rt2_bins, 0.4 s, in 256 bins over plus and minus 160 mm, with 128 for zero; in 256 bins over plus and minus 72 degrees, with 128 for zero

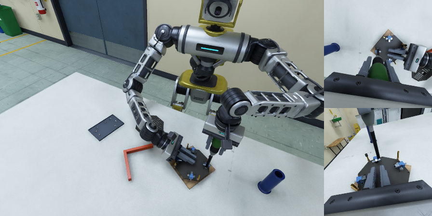R 465 44 41, 5 92 -38, 100 -5 1, 13. L 475 106 165, 2 -1 -100, -17 -99 0, 36. Base. Camera 856 24 658, -70 -21 -68, -32 95 4

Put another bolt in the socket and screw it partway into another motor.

0 128 128 128 128 128 128 226 128 128 126 128 128 128 194 128 128 128
